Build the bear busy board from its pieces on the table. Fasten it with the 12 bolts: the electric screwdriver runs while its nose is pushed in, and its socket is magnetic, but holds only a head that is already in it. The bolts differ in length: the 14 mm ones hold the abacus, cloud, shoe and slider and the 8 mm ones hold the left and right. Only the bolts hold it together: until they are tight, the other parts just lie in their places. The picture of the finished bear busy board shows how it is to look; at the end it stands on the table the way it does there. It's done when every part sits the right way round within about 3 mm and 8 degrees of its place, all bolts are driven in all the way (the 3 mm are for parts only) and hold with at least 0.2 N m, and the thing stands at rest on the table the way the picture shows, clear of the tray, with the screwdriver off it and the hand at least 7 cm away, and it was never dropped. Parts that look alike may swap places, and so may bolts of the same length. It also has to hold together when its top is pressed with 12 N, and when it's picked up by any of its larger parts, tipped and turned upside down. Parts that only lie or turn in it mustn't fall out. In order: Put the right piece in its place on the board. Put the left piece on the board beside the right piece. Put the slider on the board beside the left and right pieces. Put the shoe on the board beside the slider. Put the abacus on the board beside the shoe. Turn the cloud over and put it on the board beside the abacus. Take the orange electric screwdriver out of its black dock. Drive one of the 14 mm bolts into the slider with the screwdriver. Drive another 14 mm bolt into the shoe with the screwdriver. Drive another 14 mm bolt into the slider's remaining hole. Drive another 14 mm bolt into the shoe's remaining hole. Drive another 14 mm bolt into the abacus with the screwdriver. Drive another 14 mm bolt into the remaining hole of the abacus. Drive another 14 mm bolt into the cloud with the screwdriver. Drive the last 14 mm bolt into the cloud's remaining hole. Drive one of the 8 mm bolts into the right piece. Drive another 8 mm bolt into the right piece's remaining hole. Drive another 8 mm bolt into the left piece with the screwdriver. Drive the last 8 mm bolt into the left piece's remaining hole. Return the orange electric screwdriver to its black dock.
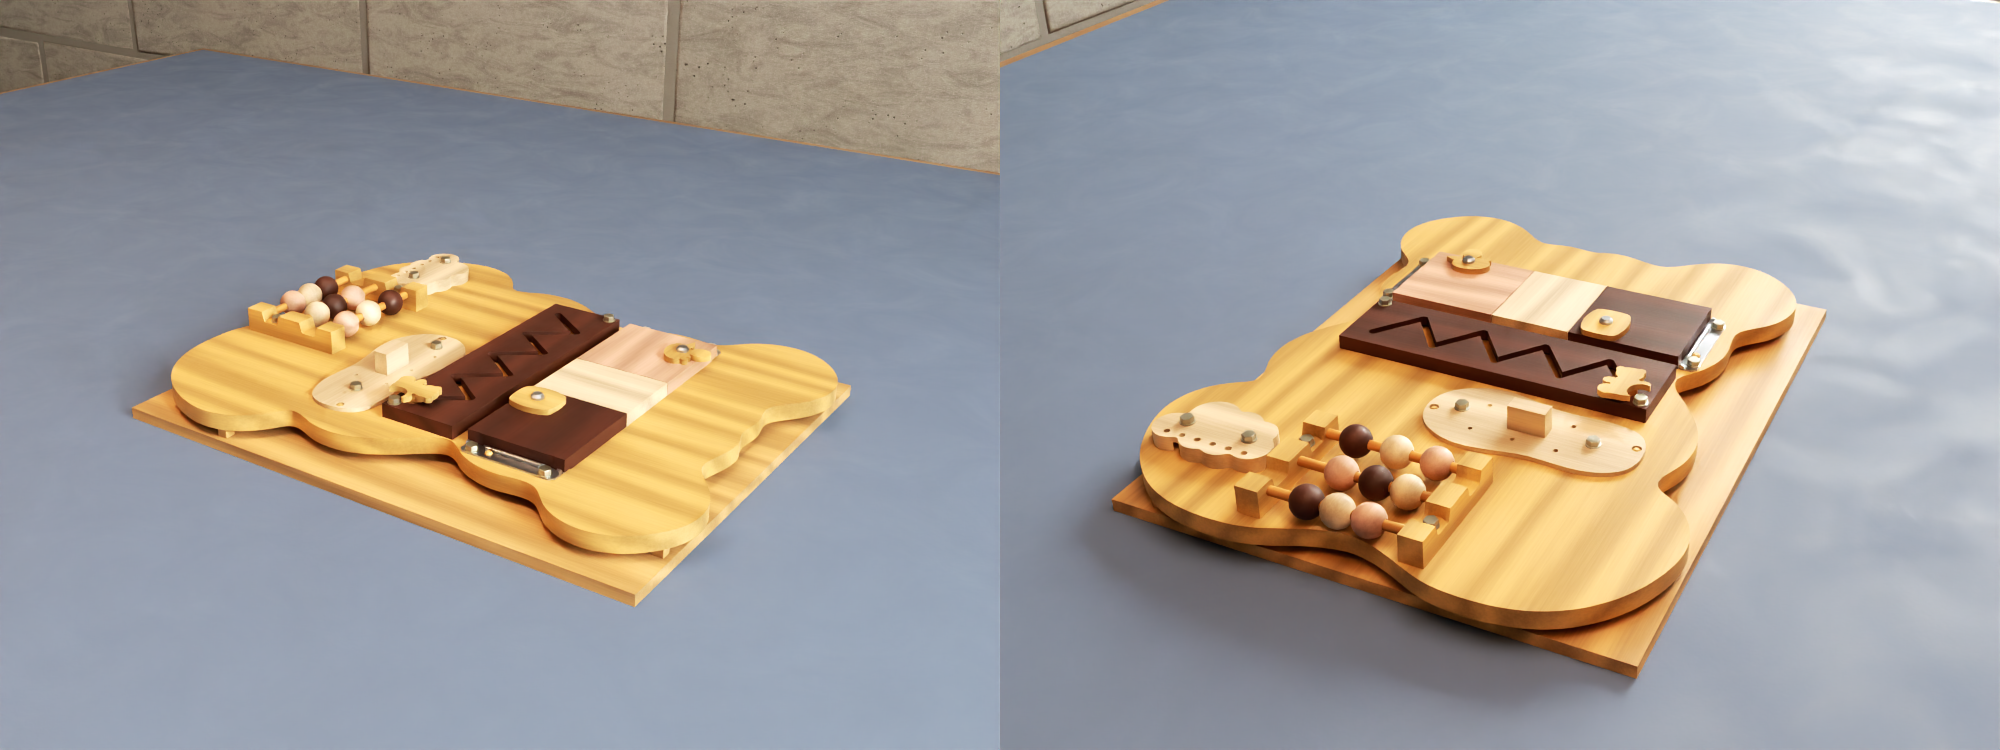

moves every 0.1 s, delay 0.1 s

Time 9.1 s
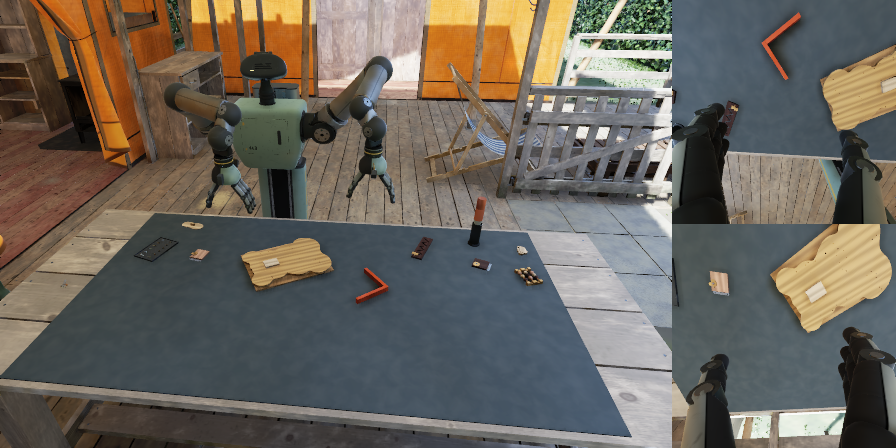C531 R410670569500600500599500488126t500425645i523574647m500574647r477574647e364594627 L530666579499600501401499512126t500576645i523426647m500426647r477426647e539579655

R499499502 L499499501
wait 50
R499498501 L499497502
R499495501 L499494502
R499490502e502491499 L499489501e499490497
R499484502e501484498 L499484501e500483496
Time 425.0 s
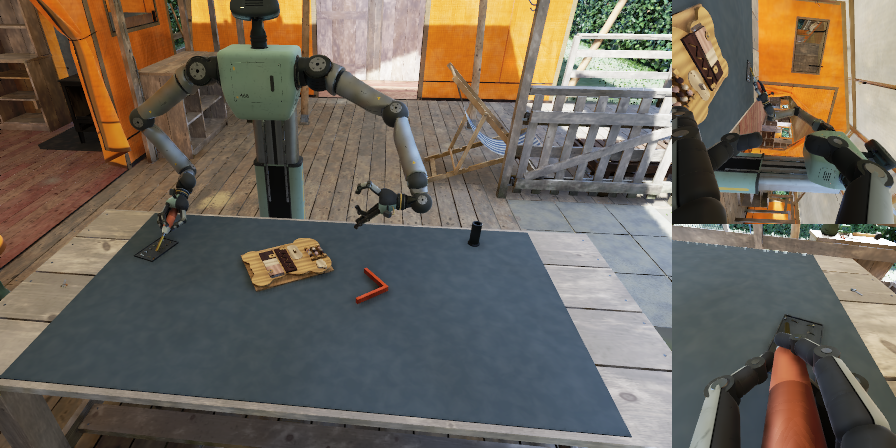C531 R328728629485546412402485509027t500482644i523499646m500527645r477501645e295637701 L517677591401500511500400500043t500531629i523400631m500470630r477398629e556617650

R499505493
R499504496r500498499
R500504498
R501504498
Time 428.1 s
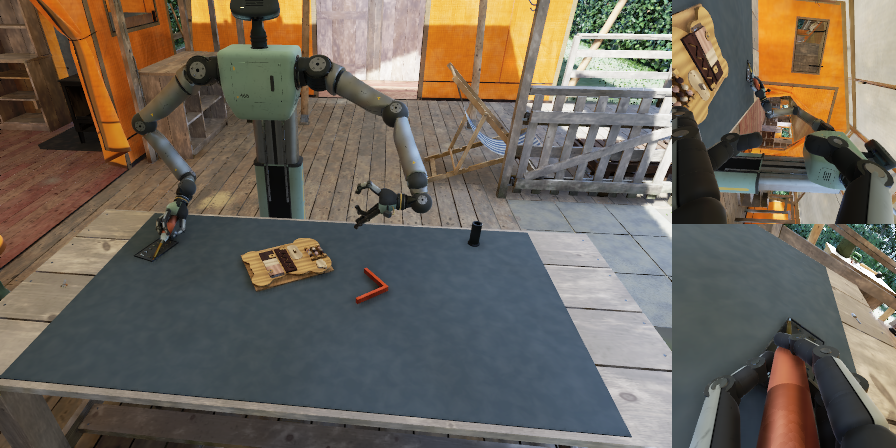C531 R328732623482546413415449490027t500482644i523498646m500527645r477500645e298641698 L517677591401500511500400500043t500531629i523400631m500470630r477398629e556617649

R499500500503492517500t500525488
R499500500503492517500
R499501500503491517500
R499501500503491517500
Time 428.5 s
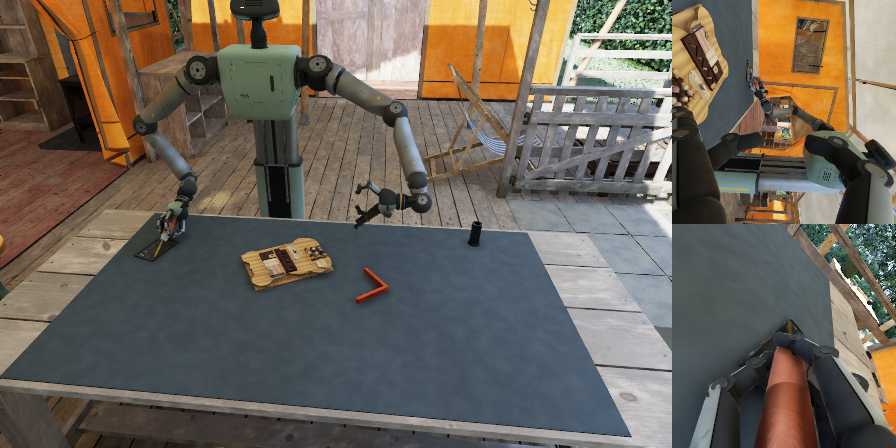C531 R327732623481545413432430479027t500482644i523498646m500527645r477500645e298642697 L517677591401500511500400500043t500531629i523400631m500470630r477398629e556617650

R499500500503492517500
R499500500503492517500
R498500500503492517500
R498500499503493514500
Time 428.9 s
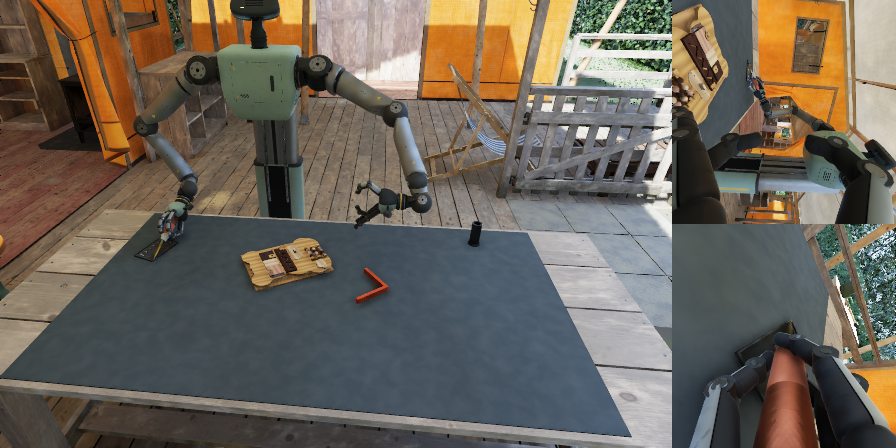C531 R327732623480544412455416468027t500482644i523498646m500527645r477500645e299643697 L517677591401500511500400500043t500531629i523400631m500470630r477398629e556617650

R499500499501499502500r500498499
R500499500499504490500
R500499500498507485500
R499500499498508483500
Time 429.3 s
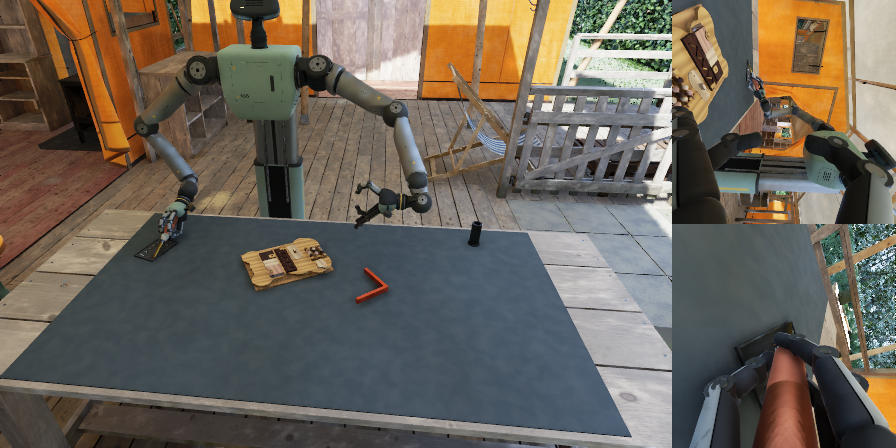C531 R327732623480544412454417469027t500482644i523498646m500527645r477500645e299643697 L517677591401500511500400500043t500531629i523400631m500470630r477398629e556617650

R500500499497508483500
R500499499497507483500
R500499499498507483500
R500498499498507483500
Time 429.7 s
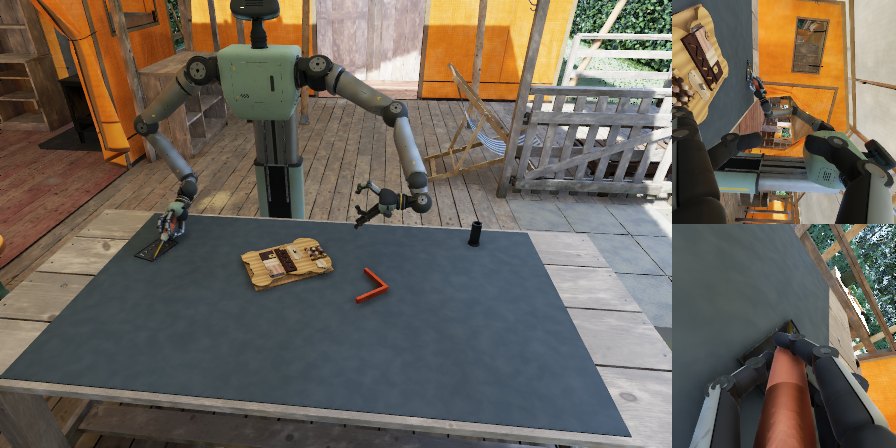C531 R327732623481545413431430479027t500482644i523498646m500527645r477500645e298642699 L517677591401500511500400500043t500531629i523400631m500470630r477398629e556617649

R500499499497507483500
R500499499497508482500
R500499499498508482500
R499499500498507483500
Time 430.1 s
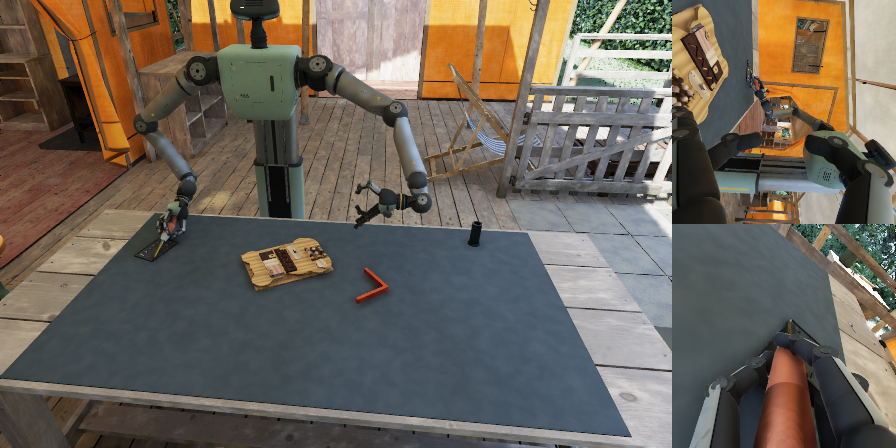C531 R328732623482546413414450491027t500482644i523498646m500527645r477500645e297641700 L517677591401500511500400500043t500531629i523400631m500470630r477398629e556617649

R499499500497507483500
R500499499497507483500
R500498499498508483500
R500498499498507484500
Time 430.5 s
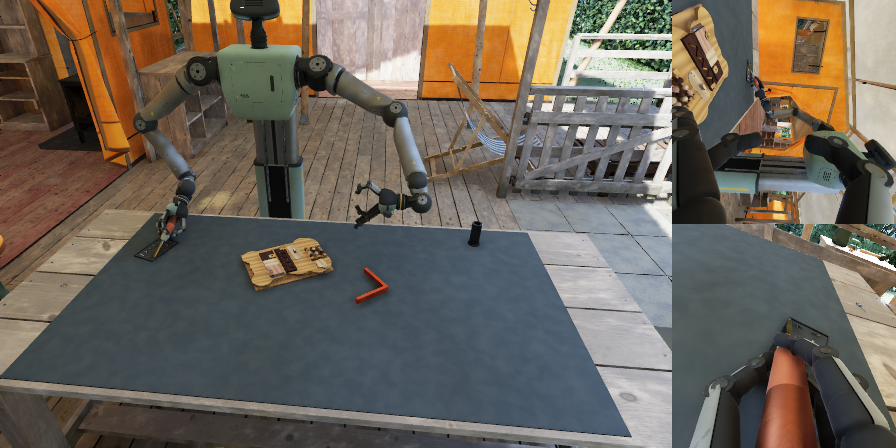C531 R328732623484546413404473503027t500482644i523498646m500527645r477500645e297640702 L517677591401500511500400500043t500531629i523400631m500470630r477398629e556617650

R499499500499504490500
hold
R500500501500500499500
hold
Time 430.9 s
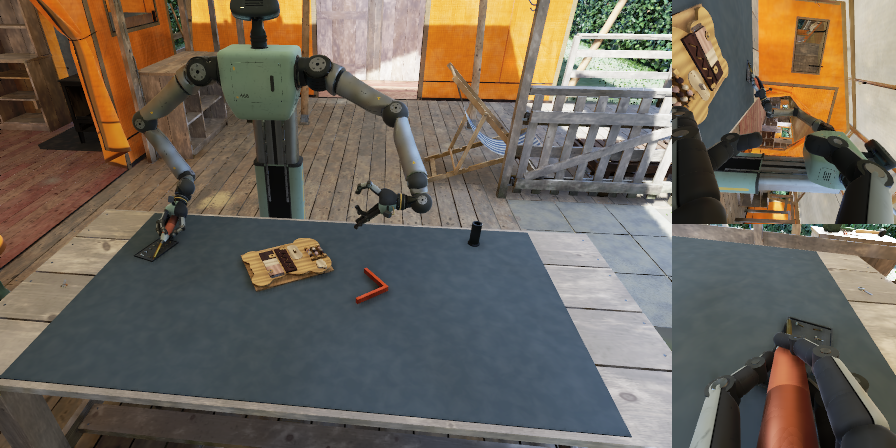C531 R328732622485546413402485509027t500482644i523498646m500527645r477500646e297640702 L517677591401500511500400500043t500531629i523400631m500470630r477398629e556617650

hold
hold
Re532519595
hold
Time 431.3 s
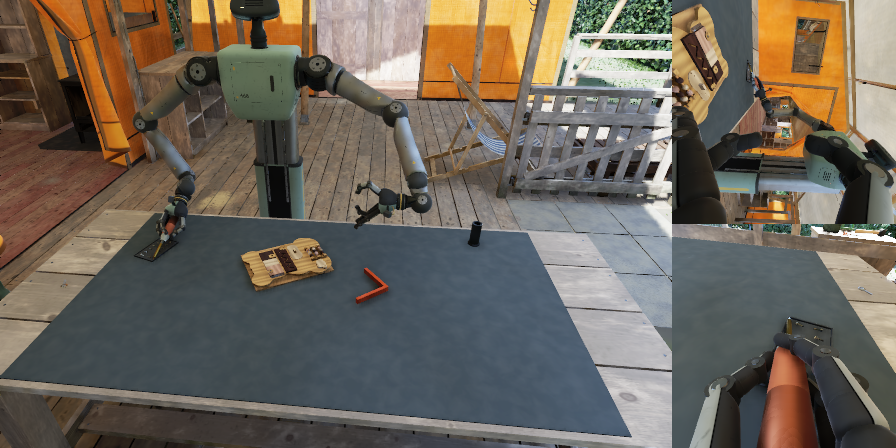C531 R330732622486546413401486508028t500483644i523498646m500528645r477500646e298642706 L517677591401500511500400500043t500531629i523400631m500470630r477398629e556617650

R489496504m500467488
Rt500522489r500496498
hold
Rt500523488
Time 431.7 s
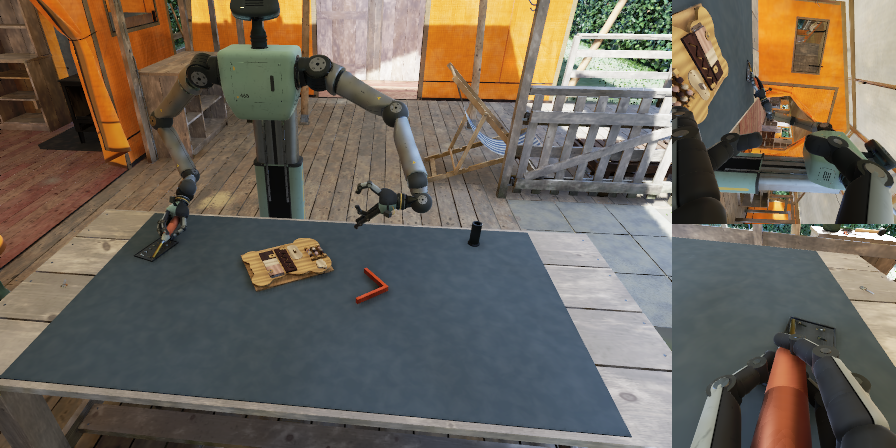C531 R328732623485546413402485509027t500484644i523498646m500529645r477501646e305645726 L517677591401500511500400500043t500531629i523400631m500470630r477398629e556617650

hold
hold
hold
hold
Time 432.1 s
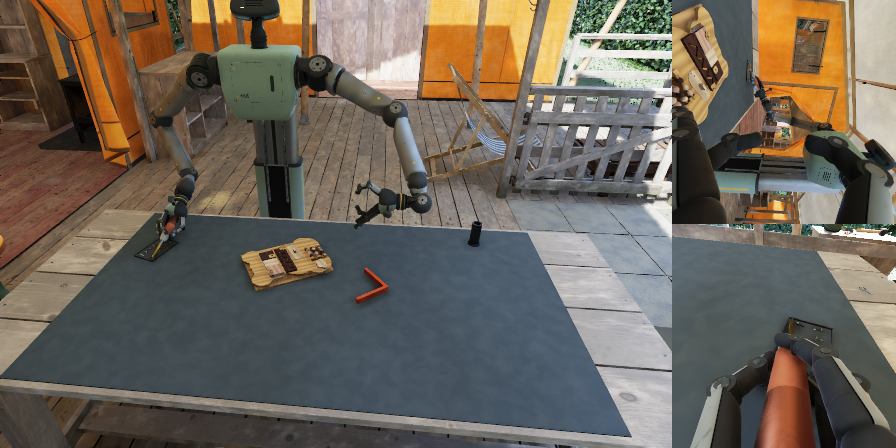C531 R328731622486547413401485508027t500484644i523498646m500529645r477501646e305645726 L517677591401500511500400500043t500531629i523400631m500470630r477398629e556617649

hold
R499498502
R499496503
R499494505
R499492506
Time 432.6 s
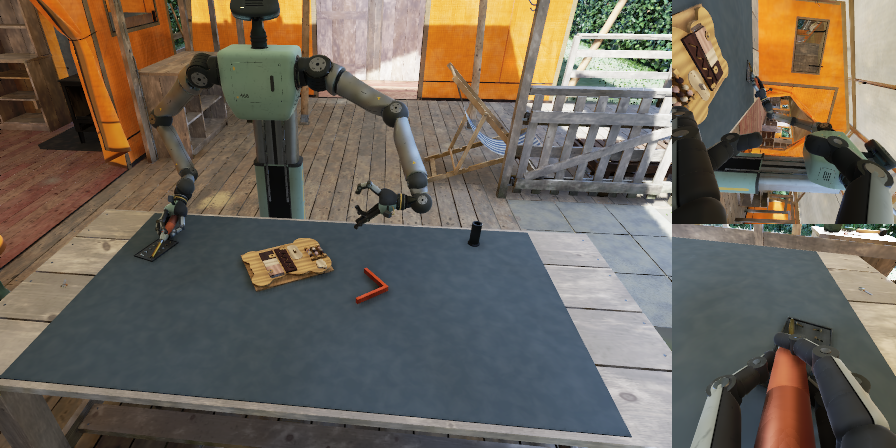C531 R328730623486546413401485508027t500484644i523498646m500529645r477501646e304643727 L517677591401500511500400500043t500531629i523400631m500470630r477398629e556617650

R499487506500499502500
R498483504502497505500
R497481498508492512500
R497481492514486520500
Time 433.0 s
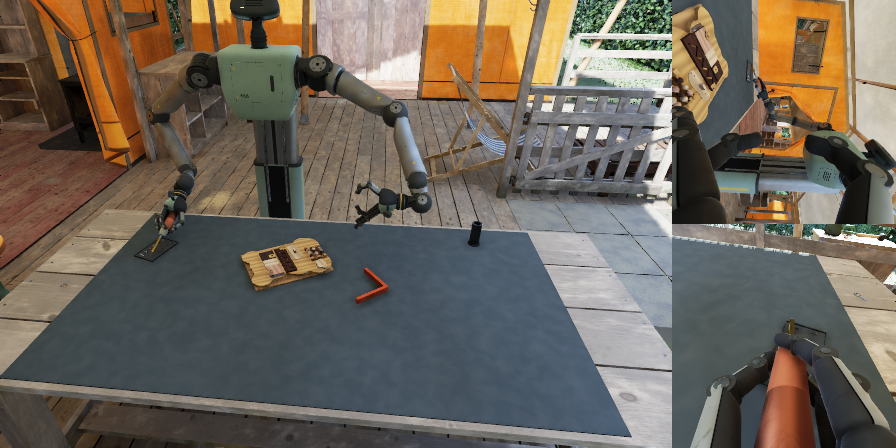C531 R327725625486548414402479504027t500484644i523498646m500529645r477501646e299637726 L517677591401500511500400500043t500531629i523400631m500470630r477398629e556617650

R497481487519481526500
R496482484521477529500
R495483483521475527500
R494483484520474524500
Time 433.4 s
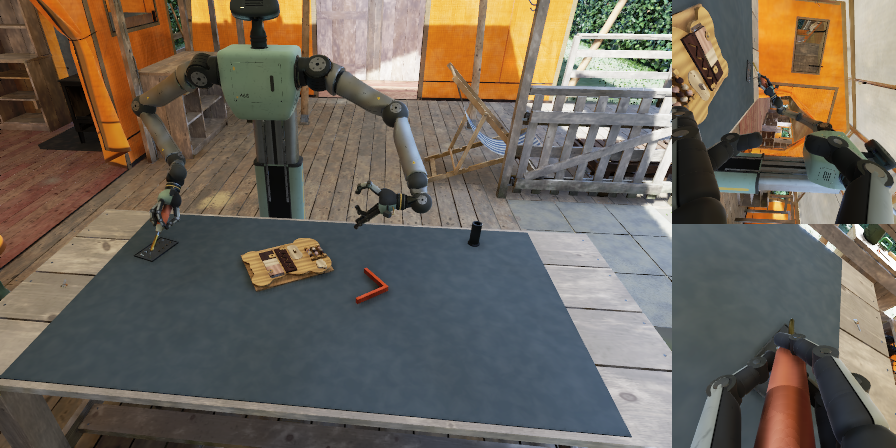C531 R326718618488567426422447465027t500484644i523498646m500529645r477501646e288624715 L517677591401500511500400500043t500531629i523400631m500470630r477398629e556617650

R494483486519474521500
R495484487518473520500
R495485487518472518500
R495485486518472516500
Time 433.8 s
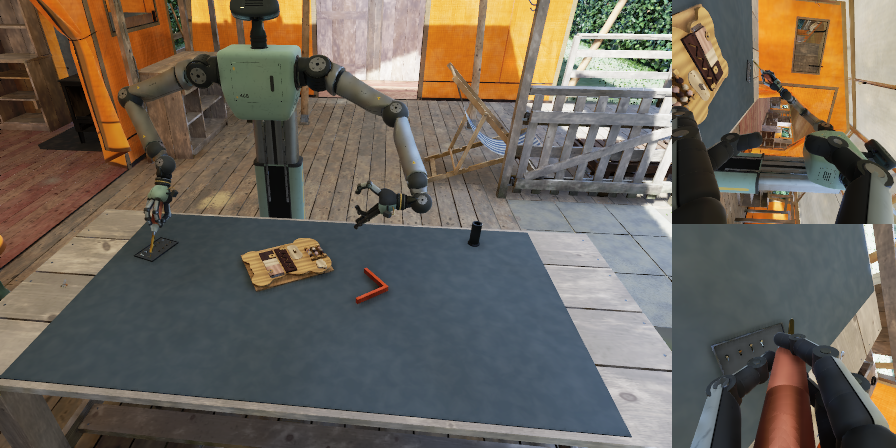C531 R324712612490582443464444426027t500484644i523498646m500528645r477501645e284616706 L517677591401500511500400500043t500531629i523400631m500470630r477398629e556617650

R495485485519470515500
R494484484520466514500e509517461
R493483482521464513500
R495483481521462510500
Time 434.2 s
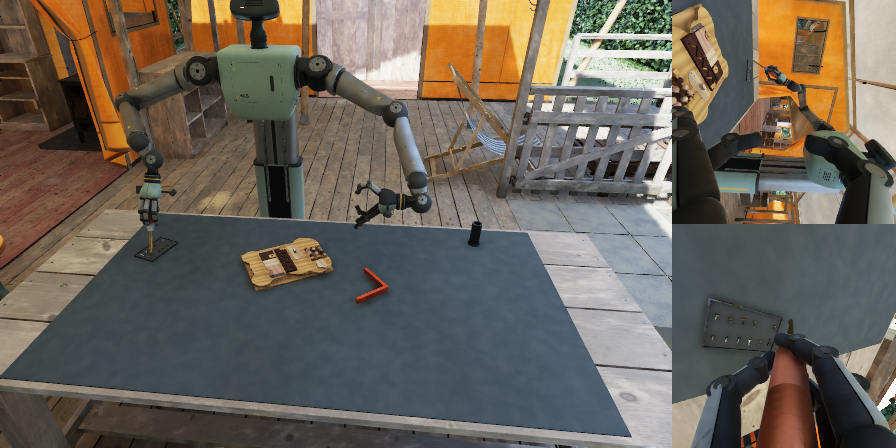C531 R320705605492593464518466408027t500484644i523498646m500529645r477501645e287622690 L517677591401500511500400500043t500531629i523400631m500470630r477398629e556617650

R498485482519464507500e517508448
R499486486516469505500e512493453
R500488489513475503500e506479458
R499489491511479501500e504472463
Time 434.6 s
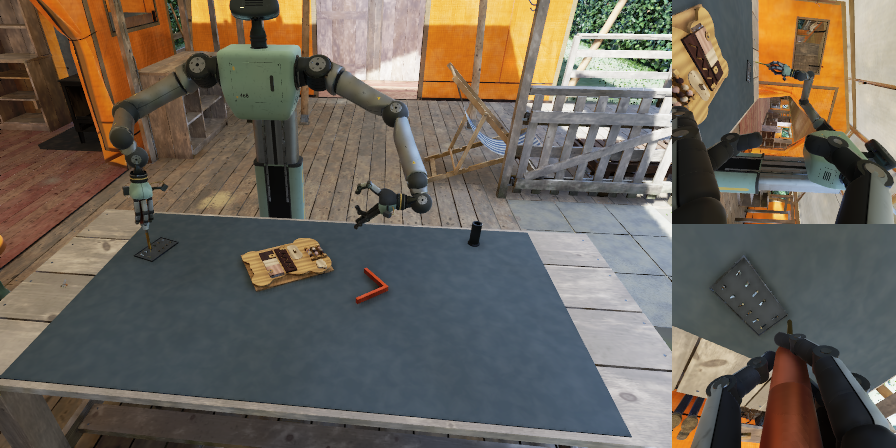C531 R319700598495599486565493424027t500484644i523499647m500529646r477501645e291619671 L517677590401500511500400500043t500531629i523400631m500470630r477398629e556617650

R498491492509482501500i500498499e505475470
R499493494506487500500e505482478
Rt500522489r500497499
R500498501500499500500
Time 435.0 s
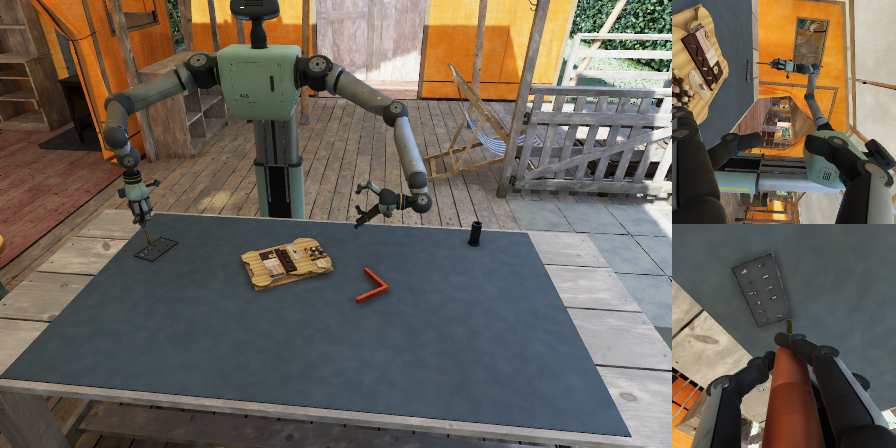C531 R318697595496600497581501441027t500484644i523499647m500529646r477501645e293611662 L517677591401500511500400500043t500531629i523400631m500470630r477398629e556617650

hold
hold
hold
hold
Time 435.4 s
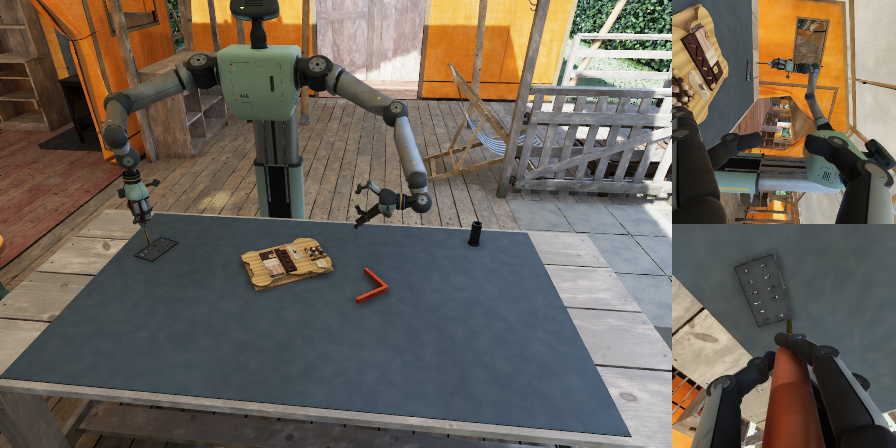C531 R318697595496600497581501441027t500484644i523499647m500529646r477501646e293611663 L517677591401500511500400500043t500531629i523400631m500470630r477398629e556617650

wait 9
Rr500496498
hold
hold
hold
hold
hold
hold
hold
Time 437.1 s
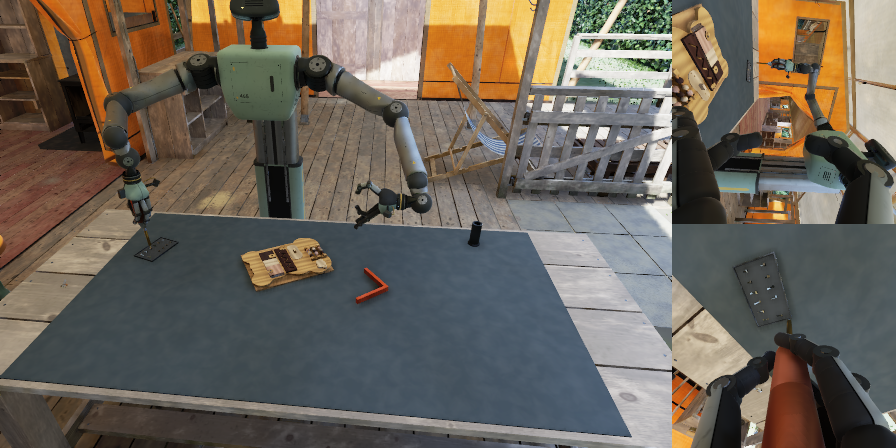C531 R318697595496600496581501441027t500484644i523499647m500529646r477501646e293611663 L517677591401500511500400500043t500531629i523400631m500470630r477398629e556617650

hold
hold
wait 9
B500501500
B500506500
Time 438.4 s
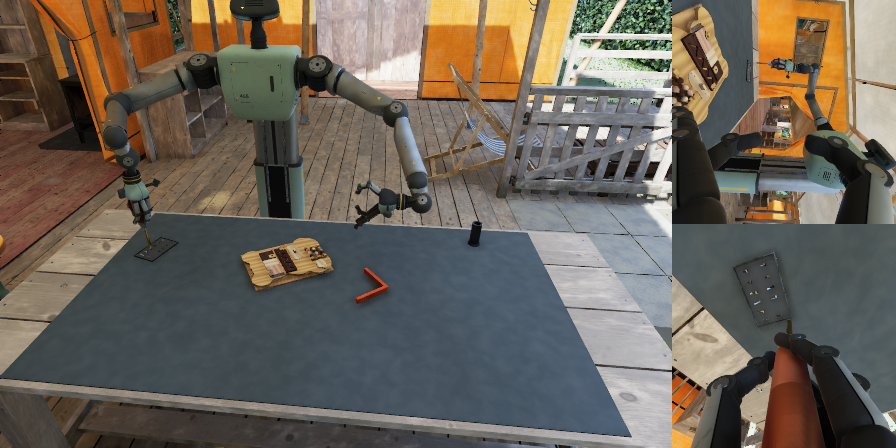C531 R318697595496600496581501441027t500484644i523499647m500529646r477501646e293611663 L517677591401500511500400500043t500531629i523400631m500470630r477398629e556617650

R500498501 B500514500
B500522500
B500530500
B500537500
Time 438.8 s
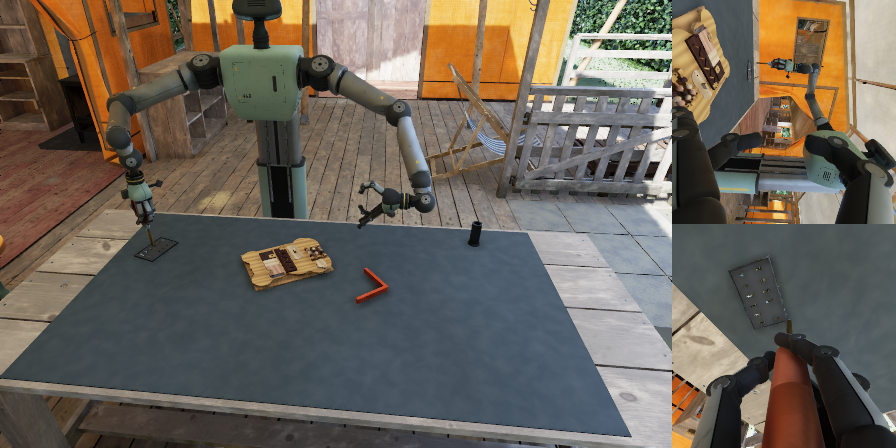C531 R325697595496600496581501441027t500484644i523499647m500529646r477501646e302611662 L523676590401500511500400500043t500531629i523400631m500470630r477398629e565617649

B500544500
B500550500
Rr500497499 B500555499
B500558499
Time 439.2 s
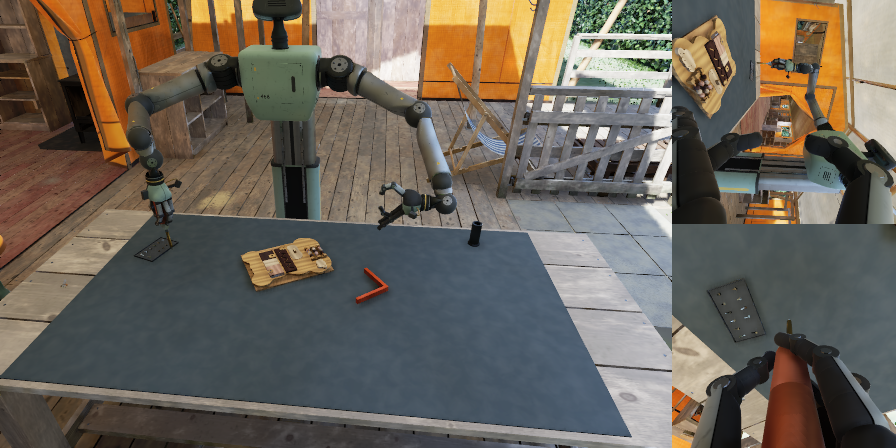C531 R345697592496600496581501441027t500484644i523499647m500529646r477501646e323611659 L544677588401500511500400500043t500531629i523400631m500470630r477398629e586617646

Rt500521490 B500562500
B501564500
Rr500496498 B501566500
B500567500
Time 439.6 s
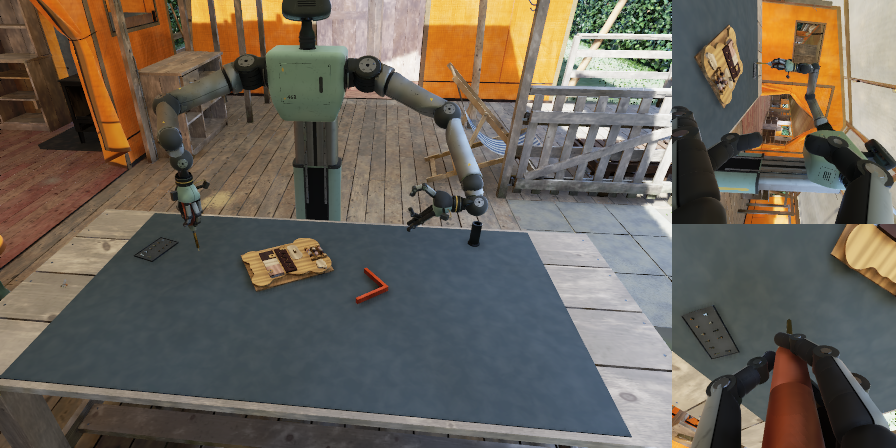C531 R373697589496600496580501441027t500484644i523499647m500529646r477501646e351611656 L571677584401500512500400500043t500531629i523400631m500470630r477398629e615617643

B500567500
B500565500
B500562500
B500558500
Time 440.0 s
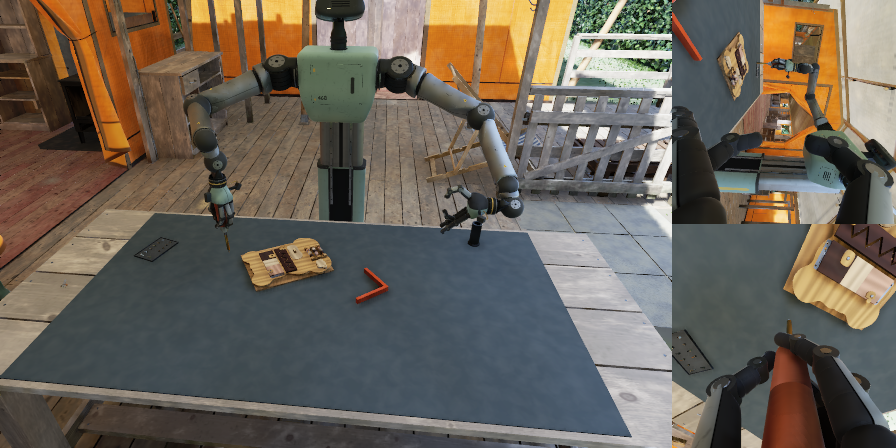C531 R403697586496600496580501441027t500484644i523499647m500529646r477501646e380611653 L601677581401500512500400500043t500531629i523400631m500470630r477398629e643617640

B500554500
B500549500
B500543499
B500537499
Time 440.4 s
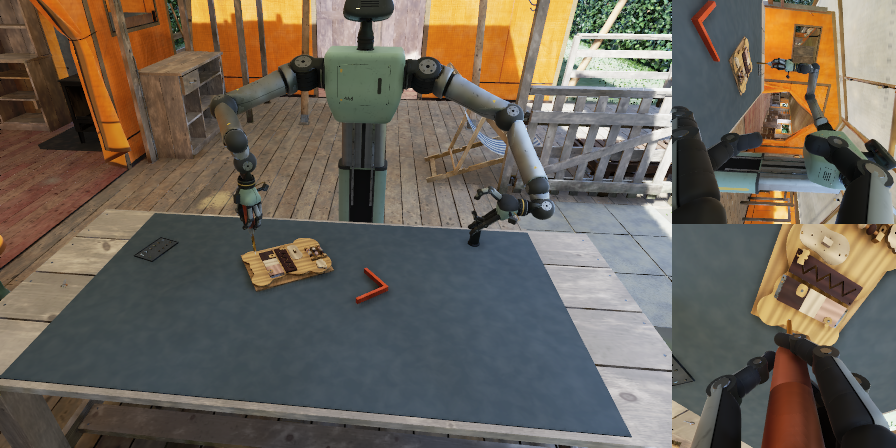C531 R426697583495600496580502441027t500484644i523499647m500529646r477501646e402611651 L624677578401499512501400500043t500531629i523400631m500470630r477398629e665617637

B500530500
B500522501
B500513500
B500505500
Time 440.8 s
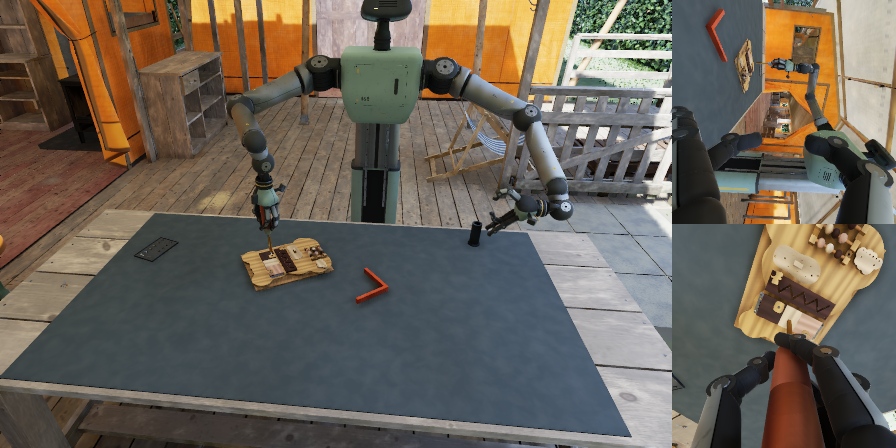C531 R438697582495600496580502441027t500484644i523499647m500529646r477501646e412611650 L636677577401499512501400500043t500531629i523400631m500470630r477398629e676617636

hold
hold
hold
Ri500497499
